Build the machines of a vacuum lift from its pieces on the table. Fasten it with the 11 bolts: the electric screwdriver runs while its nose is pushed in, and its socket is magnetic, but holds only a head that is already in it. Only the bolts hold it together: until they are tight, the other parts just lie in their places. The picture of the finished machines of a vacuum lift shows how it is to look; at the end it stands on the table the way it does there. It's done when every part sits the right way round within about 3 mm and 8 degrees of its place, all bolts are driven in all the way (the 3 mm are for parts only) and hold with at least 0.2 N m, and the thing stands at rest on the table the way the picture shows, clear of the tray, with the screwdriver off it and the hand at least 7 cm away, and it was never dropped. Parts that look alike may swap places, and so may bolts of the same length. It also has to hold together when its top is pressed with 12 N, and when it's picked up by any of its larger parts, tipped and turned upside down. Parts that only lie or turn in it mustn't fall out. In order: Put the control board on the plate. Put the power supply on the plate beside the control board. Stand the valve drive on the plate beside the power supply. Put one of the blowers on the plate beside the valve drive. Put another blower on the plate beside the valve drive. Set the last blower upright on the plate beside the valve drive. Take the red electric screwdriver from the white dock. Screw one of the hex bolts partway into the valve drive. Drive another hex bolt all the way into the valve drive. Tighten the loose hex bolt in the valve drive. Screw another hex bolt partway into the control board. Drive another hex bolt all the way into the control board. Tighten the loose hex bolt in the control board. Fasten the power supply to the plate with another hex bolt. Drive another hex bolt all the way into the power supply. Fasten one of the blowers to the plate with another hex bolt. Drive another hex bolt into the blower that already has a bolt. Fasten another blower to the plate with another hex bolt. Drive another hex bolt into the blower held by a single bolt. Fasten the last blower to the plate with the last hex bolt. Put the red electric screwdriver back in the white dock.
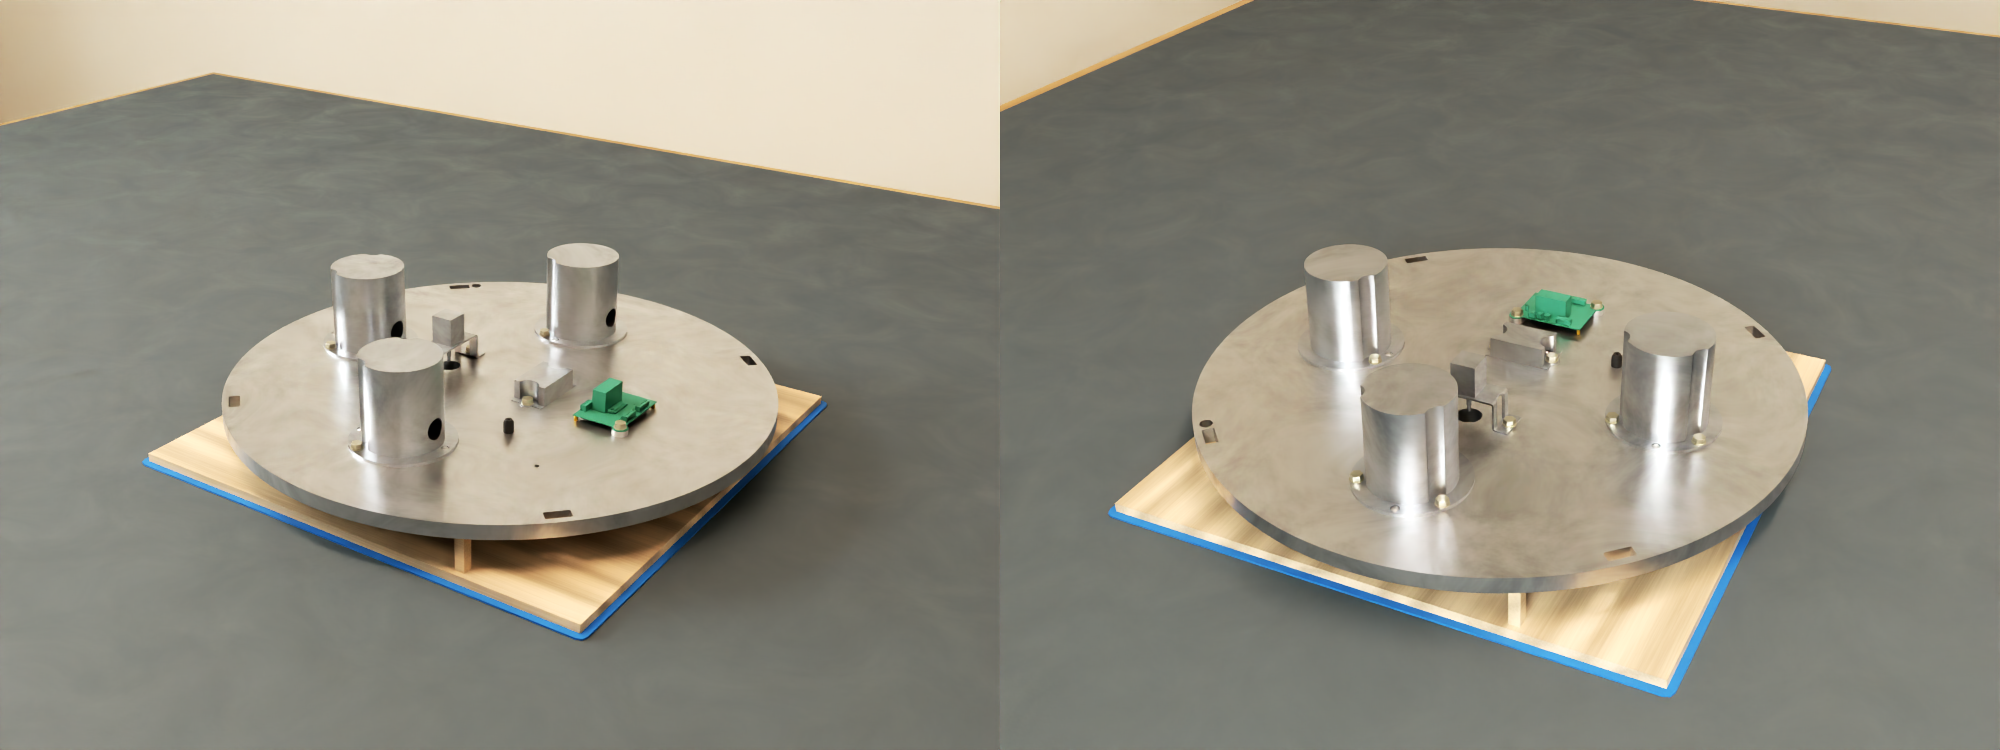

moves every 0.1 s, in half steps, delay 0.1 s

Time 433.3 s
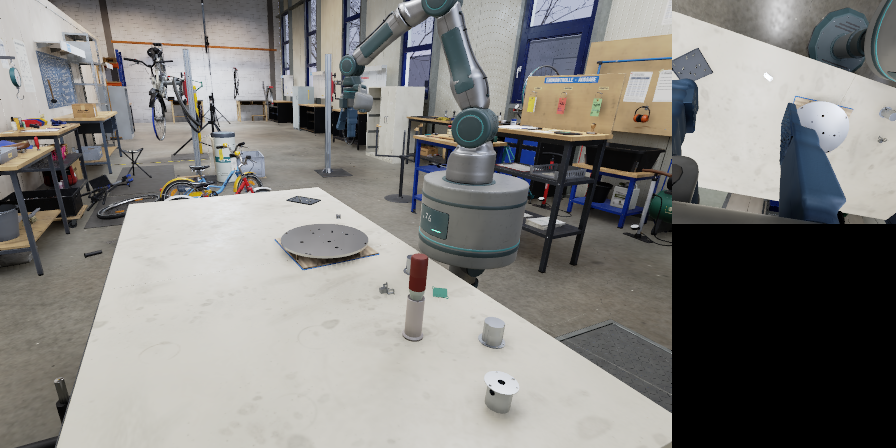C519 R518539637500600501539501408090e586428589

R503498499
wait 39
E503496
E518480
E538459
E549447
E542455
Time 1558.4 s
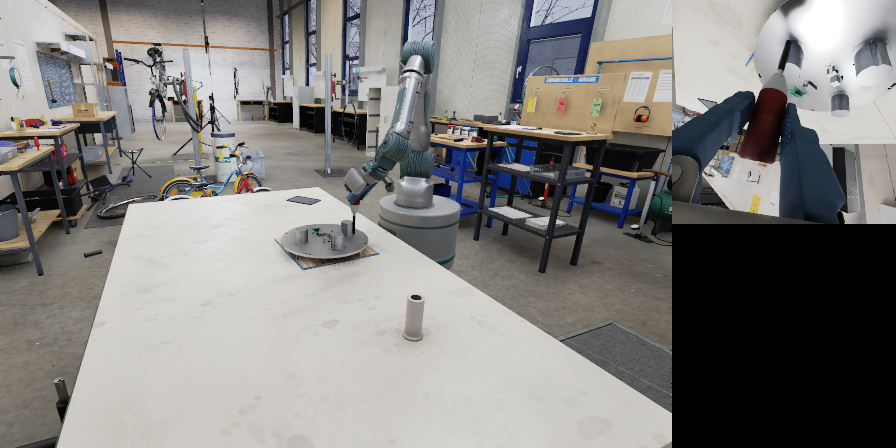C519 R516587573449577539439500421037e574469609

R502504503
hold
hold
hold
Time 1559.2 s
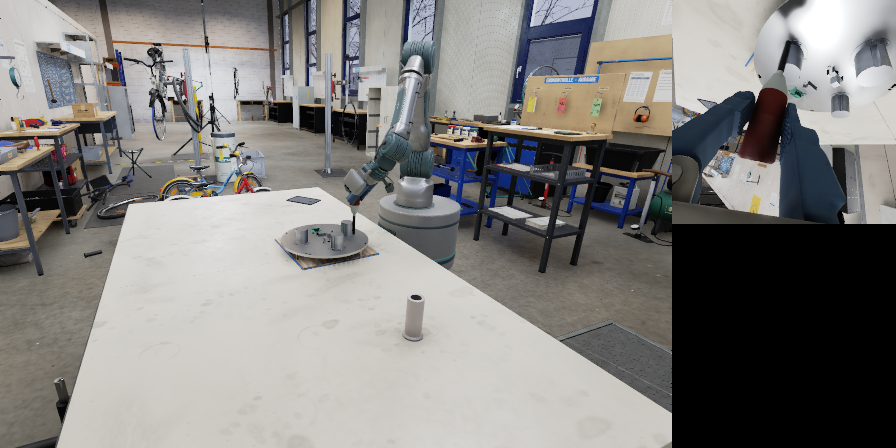C519 R516587574449577539439500420037e574469609

hold
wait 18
R502498503
R502492503
R502486503
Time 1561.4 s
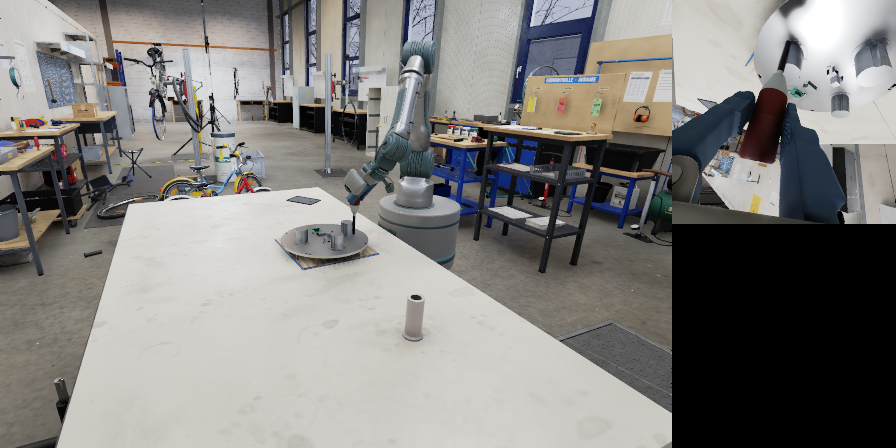C519 R516587573449577539439500420037e574469609

R502480503
R505470504
R505468504
R504478502
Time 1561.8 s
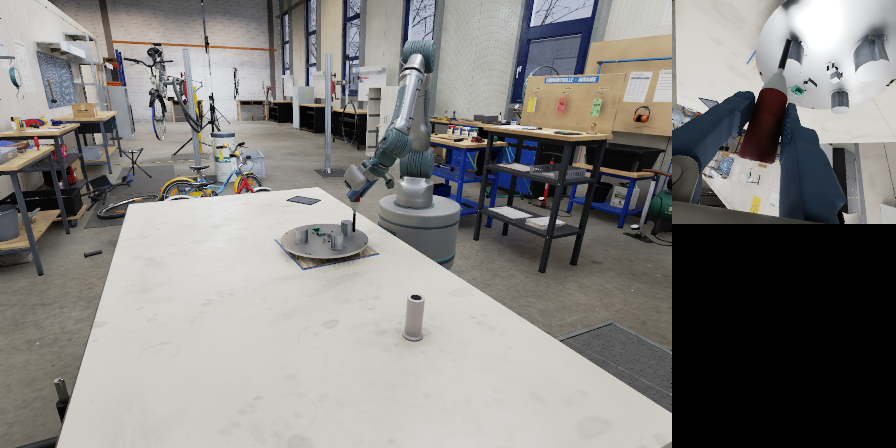C519 R516584574449577538439500421037e575467612

hold
hold
hold
R502496503
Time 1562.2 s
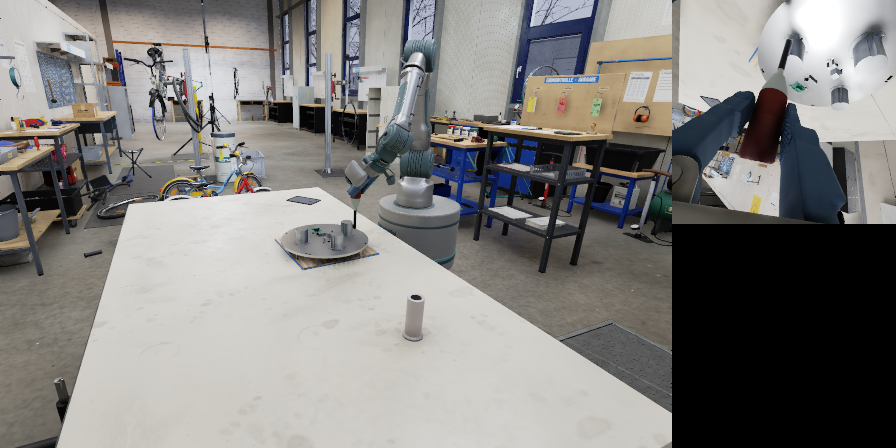C519 R517581574449577538439500421037e576467614

hold
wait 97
R508496504
R522496509
R543496520500502500500
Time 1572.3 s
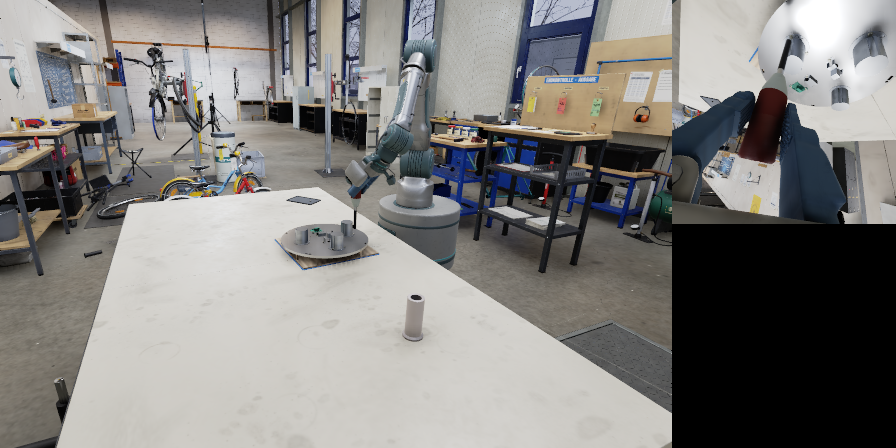C519 R517581574449577538439500421037e576467614

R566498537500504500500
R567496560500512500500
R529494584502524499500
R487496600500536497500
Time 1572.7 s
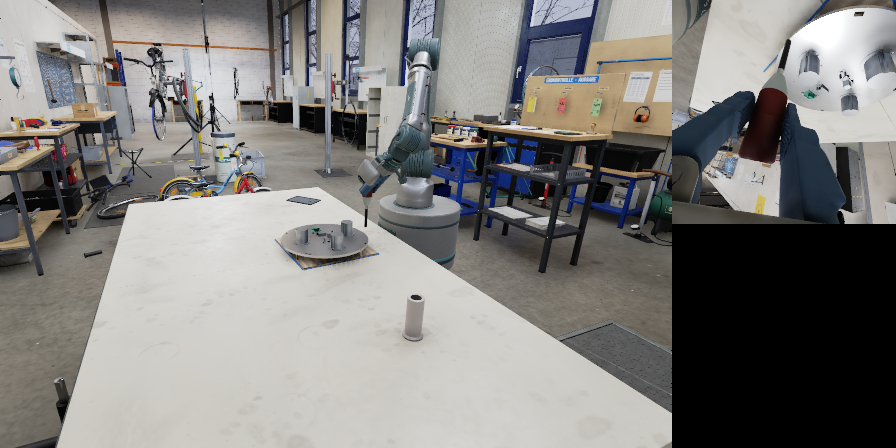C519 R529581581450577540436499423037e581465620

R462496603501540499500
R457496605501540501500
R454496604502538501500
R454494605502538501500
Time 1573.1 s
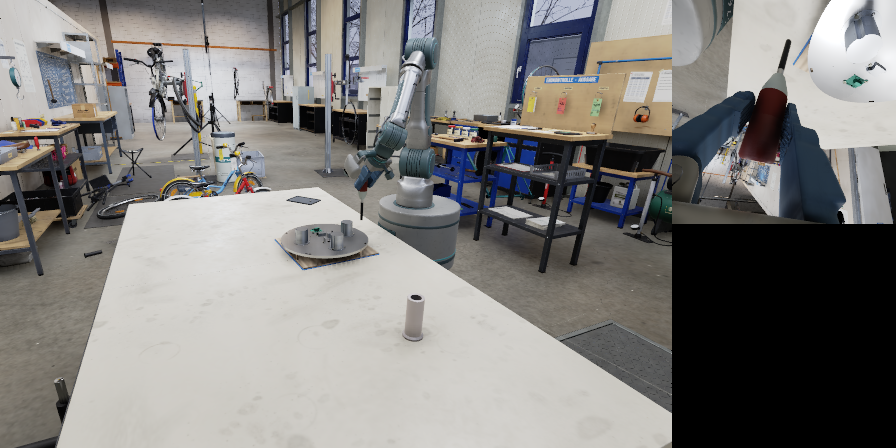C519 R523581602464578551418500443037e580464627

R456494602502540501500
R457494599502540501500
R456494603502538501500
R456494603504538501500
